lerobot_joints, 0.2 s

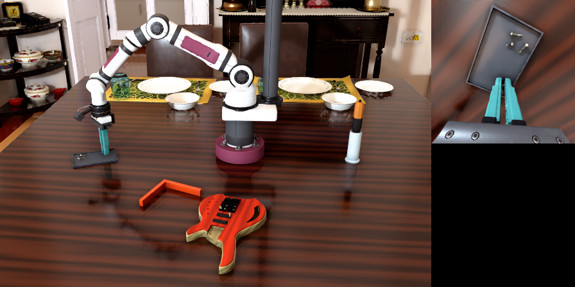R joints 87 54 83 -13 50 130, 28 -471 776, 0 0 -100, -76 -65 0, 6. Camera 1430 4 1467, -90 -6 -42, -6 100 -1
{"j1.pos": 86.6, "j2.pos": 53.7, "j3.pos": 83.4, "j4.pos": -13.2, "j5.pos": 49.9, "j6.pos": 129.7, "grip.pos": 8}

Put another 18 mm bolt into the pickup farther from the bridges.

{"j1.pos": 86.4, "j2.pos": 51.7, "j3.pos": 84.2, "j4.pos": -12.9, "j5.pos": 51.6, "j6.pos": 128.2, "grip.pos": 4}
